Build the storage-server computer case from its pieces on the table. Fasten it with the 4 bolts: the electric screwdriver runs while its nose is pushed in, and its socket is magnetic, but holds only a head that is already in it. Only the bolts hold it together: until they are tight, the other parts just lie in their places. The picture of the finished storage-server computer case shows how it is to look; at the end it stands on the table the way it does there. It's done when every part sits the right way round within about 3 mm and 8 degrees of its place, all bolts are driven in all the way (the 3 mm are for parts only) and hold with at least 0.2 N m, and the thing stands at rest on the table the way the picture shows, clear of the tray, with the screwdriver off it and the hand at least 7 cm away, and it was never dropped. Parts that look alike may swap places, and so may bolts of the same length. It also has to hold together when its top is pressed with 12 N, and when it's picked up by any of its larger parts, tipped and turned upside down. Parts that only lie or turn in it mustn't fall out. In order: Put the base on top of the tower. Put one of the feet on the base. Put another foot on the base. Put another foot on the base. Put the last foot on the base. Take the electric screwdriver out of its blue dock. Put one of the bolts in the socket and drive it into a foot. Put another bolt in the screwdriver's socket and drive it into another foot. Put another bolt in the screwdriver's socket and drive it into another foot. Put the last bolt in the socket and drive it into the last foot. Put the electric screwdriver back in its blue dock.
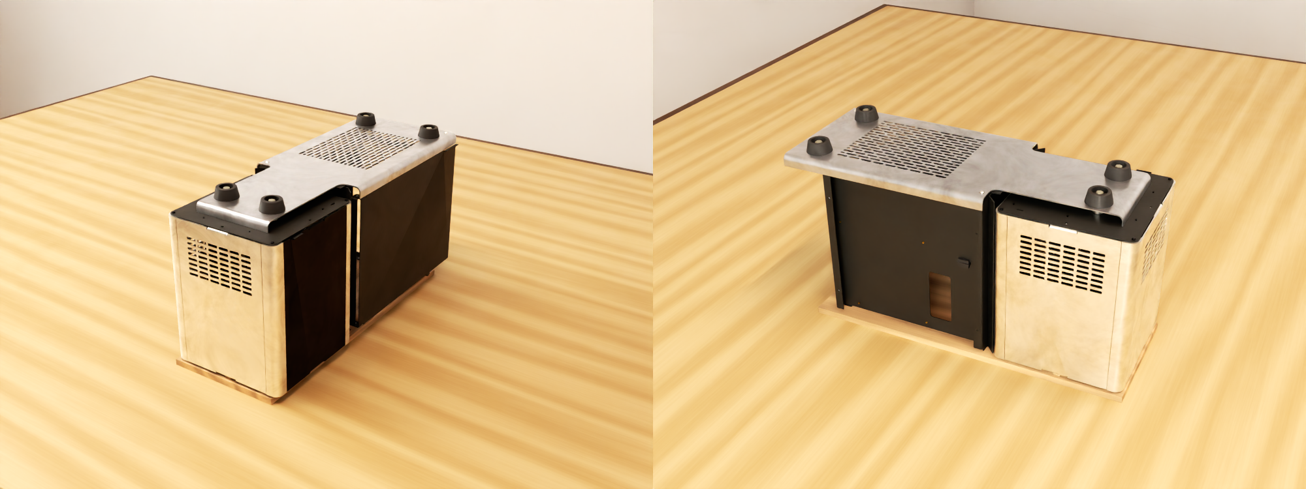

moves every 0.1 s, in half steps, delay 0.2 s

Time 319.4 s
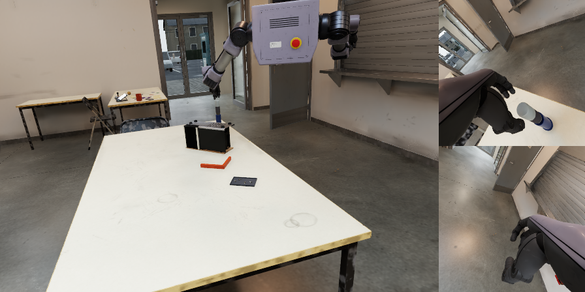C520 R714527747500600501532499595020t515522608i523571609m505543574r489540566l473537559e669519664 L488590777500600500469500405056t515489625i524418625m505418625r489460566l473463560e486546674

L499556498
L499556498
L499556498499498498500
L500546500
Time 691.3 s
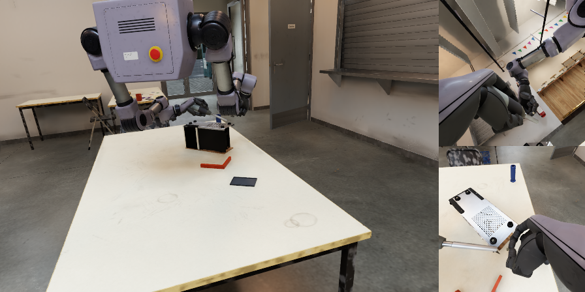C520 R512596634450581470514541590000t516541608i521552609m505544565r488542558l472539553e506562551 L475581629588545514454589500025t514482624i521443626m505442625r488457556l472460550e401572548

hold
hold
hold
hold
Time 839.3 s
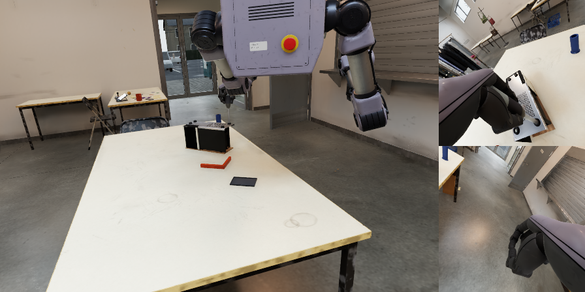C520 R652574579500600501524499597000t516541608i521551608m505544569r489541561l473538555e628569489 L506577657496600500591503458025t514482624i521443626m505442625r488457555l472460550e517543567

hold
Li500499500m500499500
Lt500499500i500499500m500499500
Lt500502500i500496500m500496500
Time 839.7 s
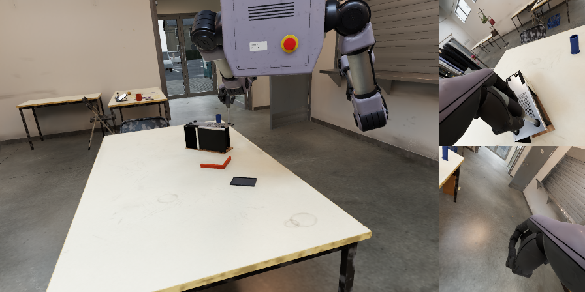C520 R652573580500600501524499597000t516541608i521551608m505544569r489541561l473538555e628569489 L506577658496600500591504458030t514485624i521441627m505440626r488457555l472460550e517543567

Lt501501500i501491499m500490500r500500504l500501504
Li501487499m500489500r500503507l501502505
Lt501498500i501490499r500503510l501502506
Lt500497500m500497500r500502507l500501505
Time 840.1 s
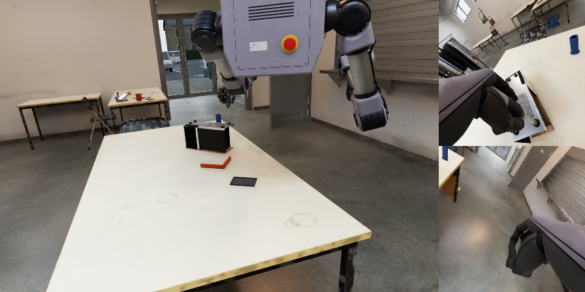C520 R652573580500600501524499597000t516541608i521551608m505544569r489541561l473538555e628569489 L506577658496600500591504458038t515487624i522435626m505433626r488457556l472461553e517543567

Lt500496500i500499500r500501507
Lt499495500r500500508l500500502
L502520492499500498500r500500509
Lt499495500r500500508
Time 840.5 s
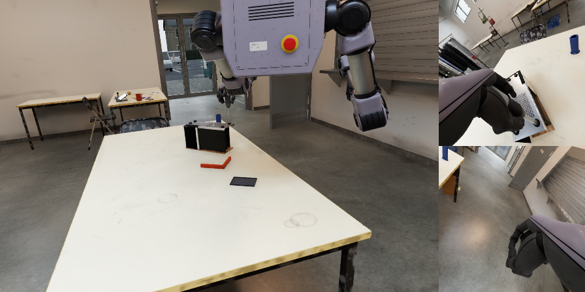C520 R652573580500600501524499597000t516541608i521551608m505544569r489541561l473538555e628569489 L506577658496600500591504458043t516485624i523428626m505428626r489460564l473462558e517543567

hold
L500520493497500499500t500498500i500504500m500503500r500500498
Lt500499500i499506500m500506500r500500495
Li499506500
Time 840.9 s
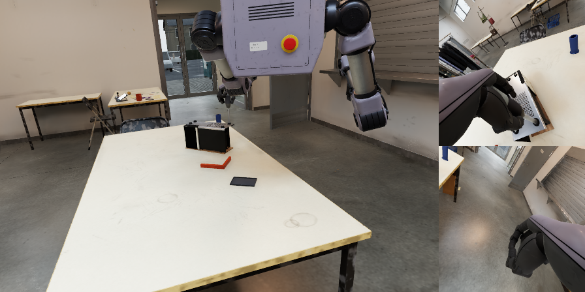C520 R652573580500600501524499597000t516541608i521551608m505544569r489541561l473538555e628569489 L506577657497600500591503458041t515484624i523428626m505428626r489460572l473462559e517543567

Li499506500m500506500
Li499506500m500506500
Li499506500m500506500
Li499507500m500506500
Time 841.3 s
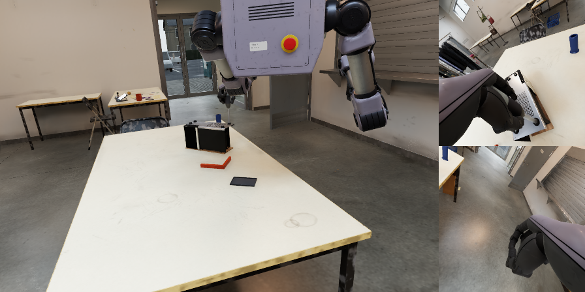C520 R652573580500600501524499597000t516541608i521551608m505544569r489541561l473538555e628569489 L506577657497600500591502458034t516484624i522436626m505435626r489460568l473462559e517543567

Li499507499m500506499
Lt500494500i500504499m500503499
Lt501477496i499510496m500510495r500500497l500500499
Lt503461489i499518492m500517491l500500497
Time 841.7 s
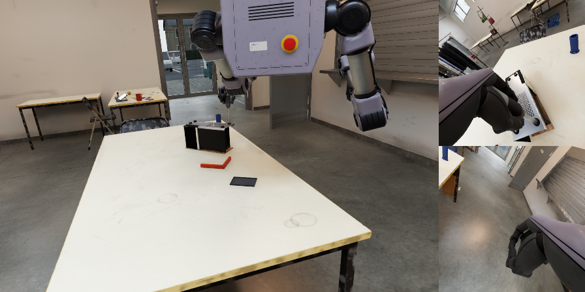C520 R652573580500600501524499597000t516541608i521551608m505544569r489541561l473538555e628569489 L506577657497600500591503458029t516485624i521442626m505440626r489460568l473462559e517543567

Lt504455483i498522489m500521488r500500497
Lr500500497
Ll500500498
Li498521490r500500497l500500498
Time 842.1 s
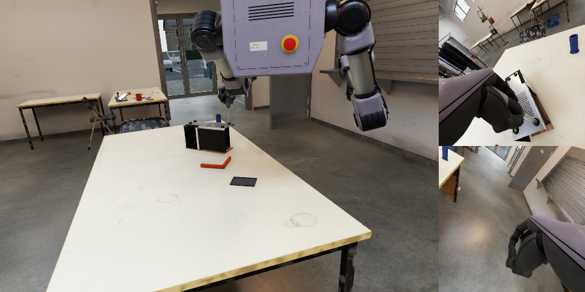C520 R652573580500600501524499597000t516541608i521551608m505544569r489541561l473538555e628569489 L506577657497600500591502458025t516481624i521443625m505441625r489459566l473462556e517543567

Lr500500497l500500498
Ll500499498
Lr500500497l500499498
Ll500499498
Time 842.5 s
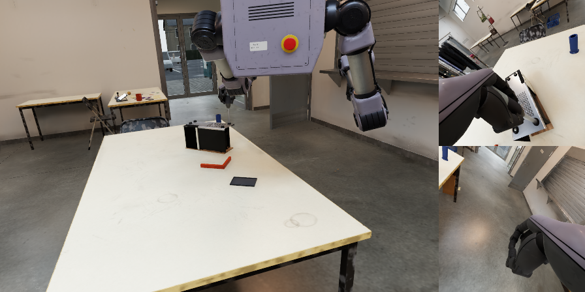C520 R652573580500600501524499597000t516541608i521551608m505544569r489541561l473538555e628569489 L506577657498600500591502458025t516481624i521443625m505440625r489459565l473462554e517543567

Lr500500497
Ll500499499
Lr500500497l500499499
Lt503457483
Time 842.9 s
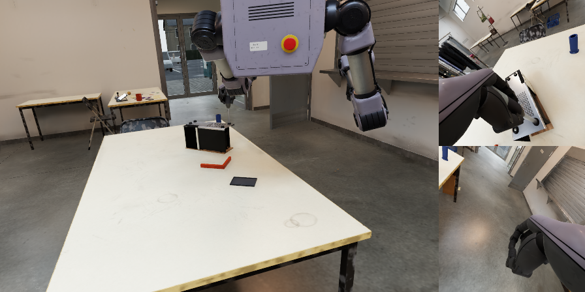C520 R652573580500600501524499597000t516541608i521551608m505544569r489541561l473538555e628569489 L506577657498600500591502458025t516481624i521443625m505440625r489459564l473461552e517543567

Lr500500497
hold
Lr500500497
hold
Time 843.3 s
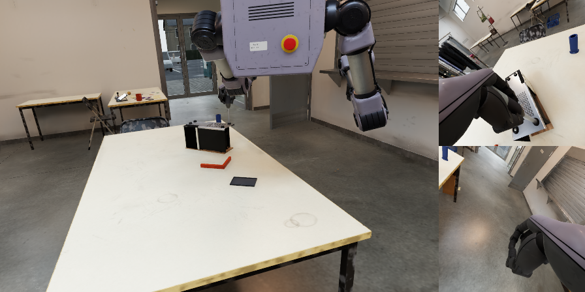C520 R652573580500600501524499597000t516541608i521551608m505544569r489541561l473538555e628569489 L506577657498600500591502458025t516481624i521443625m505440625r488458562l472460551e517543567

Lr500500497
hold
Lr500500497
hold
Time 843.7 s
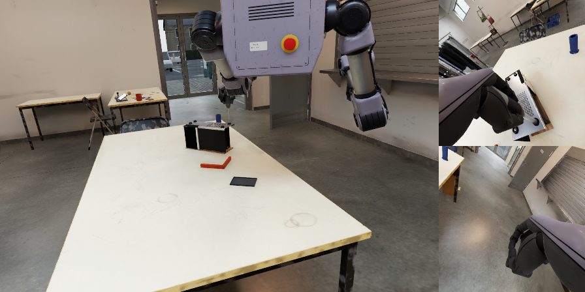C520 R652573580500600501524499597000t516541608i521551608m505544569r489541561l473538555e628569489 L506577657498600500591502458025t516481624i521443625m505441625r488458561l472460551e517543567

hold
Lr500500497
hold
hold
